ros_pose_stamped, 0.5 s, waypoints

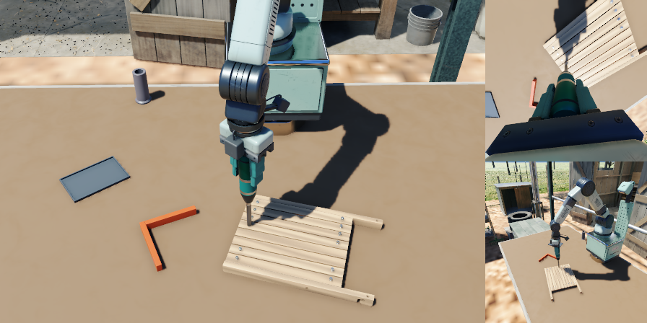R 439 -78 187, -3 3 -100, 65 76 0, 37. Camera 1209 -91 915, -74 0 -67, 1 100 0
pose: {position: {x: 0.4391, y: -0.0776, z: 0.1872}, orientation: {x: -0.348, y: -0.937, z: -0.007, w: 0.019}}
gripper: {position: 0.0369}

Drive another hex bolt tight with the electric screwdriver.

pose: {position: {x: 0.4788, y: -0.1078, z: 0.1772}, orientation: {x: -0.343, y: -0.924, z: -0.046, w: 0.164}}
gripper: {position: 0.0000}
